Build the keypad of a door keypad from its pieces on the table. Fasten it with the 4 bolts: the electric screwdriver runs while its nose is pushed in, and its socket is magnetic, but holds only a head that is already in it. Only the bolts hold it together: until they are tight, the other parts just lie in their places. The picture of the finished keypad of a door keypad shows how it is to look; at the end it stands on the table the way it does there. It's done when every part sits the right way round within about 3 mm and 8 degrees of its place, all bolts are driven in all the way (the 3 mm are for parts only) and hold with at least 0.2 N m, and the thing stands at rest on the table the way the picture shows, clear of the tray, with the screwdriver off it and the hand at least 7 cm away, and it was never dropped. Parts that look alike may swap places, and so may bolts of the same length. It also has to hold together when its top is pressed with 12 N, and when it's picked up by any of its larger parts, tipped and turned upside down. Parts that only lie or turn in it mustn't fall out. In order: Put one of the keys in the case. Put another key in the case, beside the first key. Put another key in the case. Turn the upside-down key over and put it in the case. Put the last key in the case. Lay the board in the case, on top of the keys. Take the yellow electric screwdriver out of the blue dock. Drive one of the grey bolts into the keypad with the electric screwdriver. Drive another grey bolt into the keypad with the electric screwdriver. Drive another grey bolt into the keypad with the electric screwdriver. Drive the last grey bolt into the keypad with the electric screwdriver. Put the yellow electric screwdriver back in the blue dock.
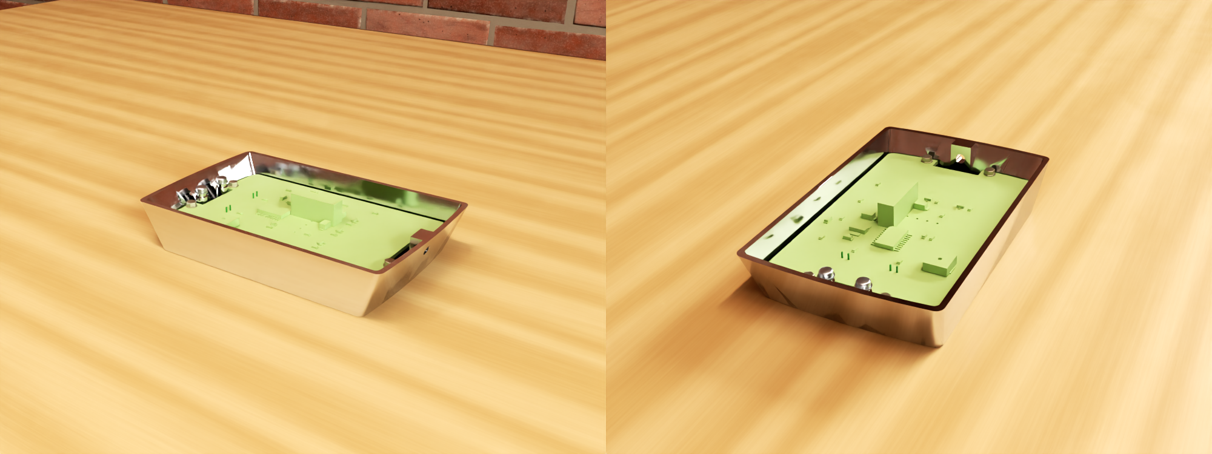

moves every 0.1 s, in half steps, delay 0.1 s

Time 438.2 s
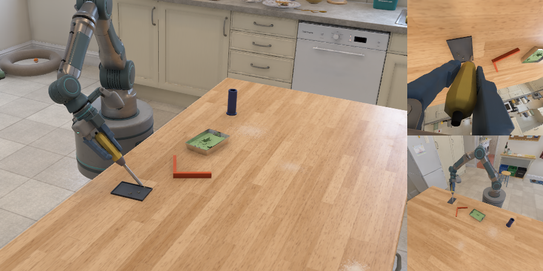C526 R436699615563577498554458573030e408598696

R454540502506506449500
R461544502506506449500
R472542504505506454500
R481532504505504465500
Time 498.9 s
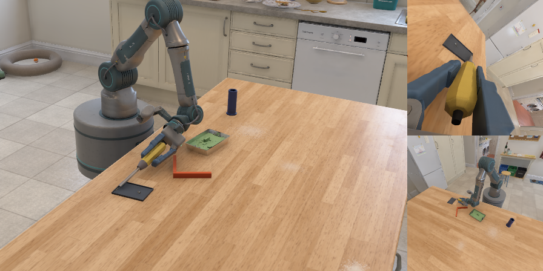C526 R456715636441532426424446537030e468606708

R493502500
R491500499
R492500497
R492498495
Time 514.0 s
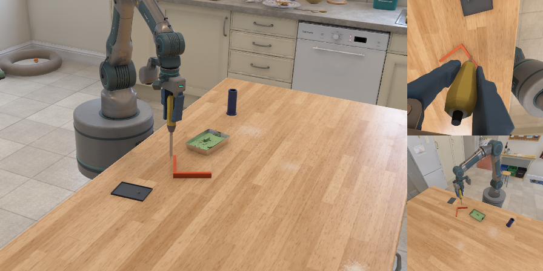C526 R478683650498600498433500574030e433584727

R573496588
R574496589501498498500
R574496589
R573496588502498497500
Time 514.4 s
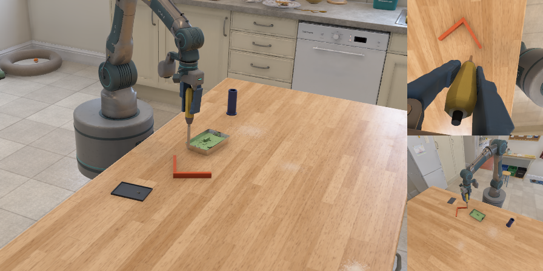C526 R493683668498600498432500574030e435583734

R571498587502496497500
R574496586
R575496587
R574496586503498499500
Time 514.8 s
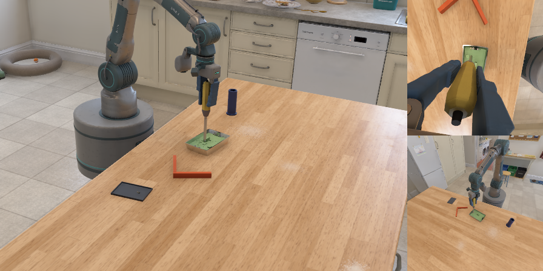C526 R508683686499600498431500572030e437582739

R569498583
R563500577
R551502562
R534502540501498498500
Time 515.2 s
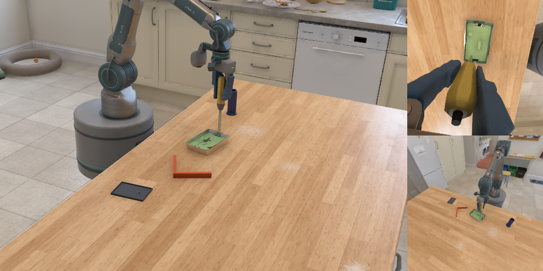C526 R521684703498600499430500572030e443583742

R517502522
hold
hold
hold
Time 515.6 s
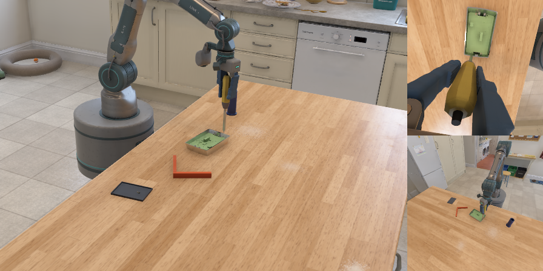C526 R525685707499600500430500571030e445584743

hold
hold
hold
hold
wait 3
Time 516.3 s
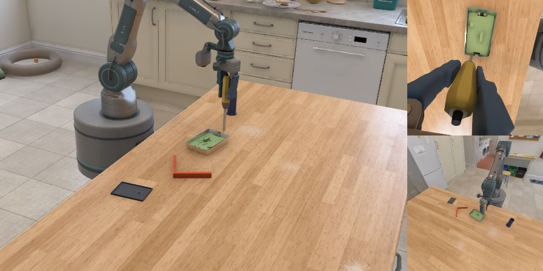C526 R525685707499600500430500571030e445584742

hold
hold
hold
hold
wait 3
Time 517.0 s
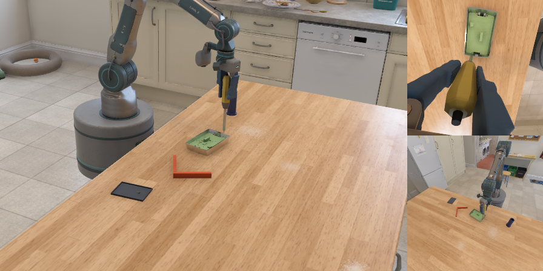C526 R525685707499600500430500571030e445584742

hold
hold
hold
hold
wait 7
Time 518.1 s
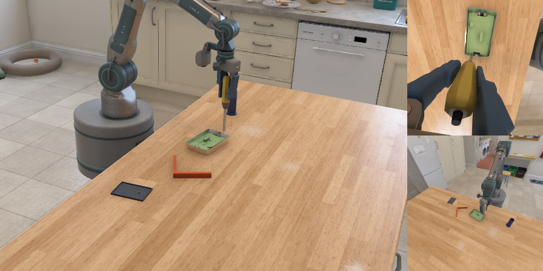C526 R525685707499600500430500571030e445584742

hold
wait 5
R498498499
R496500495
R491504492498500499500
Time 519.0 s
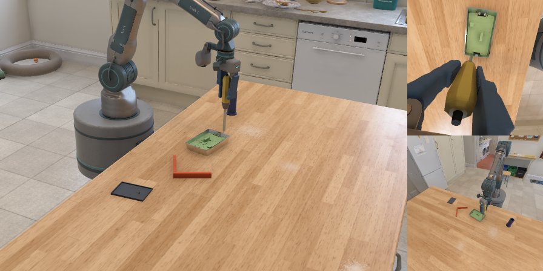C526 R525685707499600500430500571030e445584742

R487508490
R490510494
R493510496
R498508499
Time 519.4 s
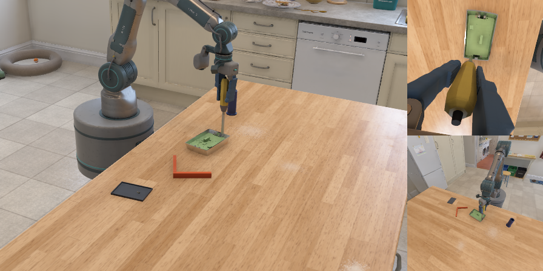C526 R523688705499600499430500571030e445584742

hold
R499498502
R497498501
R497500501
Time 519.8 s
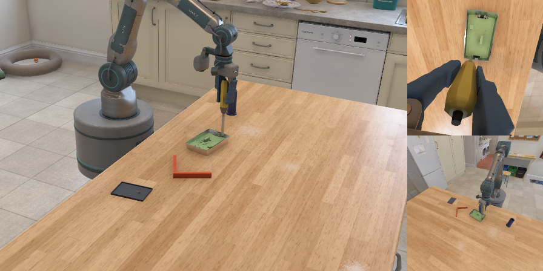C526 R523689705499600499430500571030e446584742

R497500501
hold
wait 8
R500498500
R500494500
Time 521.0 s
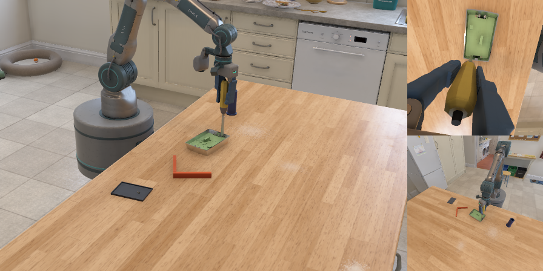C526 R523689705499600499430500571030e446584742

hold
R498496503
hold
R496496502
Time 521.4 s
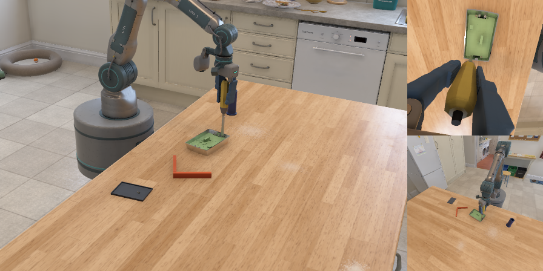C526 R523689705499600499430500571030e446584742

R496496500
R497496498
R499496497
R501498498
